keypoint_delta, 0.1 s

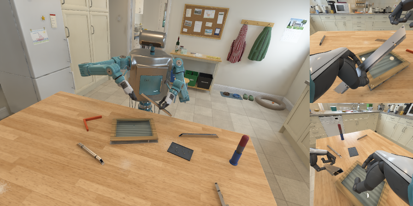R -80 489 936, 46 81 37, 42 17 -89, 21, tips 16 20 112, 17 68 106, 6 44 72. L 89 588 1003, -63 78 5, -3 -9 100, 10, tips 18 -29 107, 18 -63 108, 7 -45 63. Base. Camera 1501, 5 48 87, 99 -10 0

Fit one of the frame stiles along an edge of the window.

R505506502528476505520478515t500504497i500498500m500500497 L505499501471475486472474506t500490496i503512492m500500501
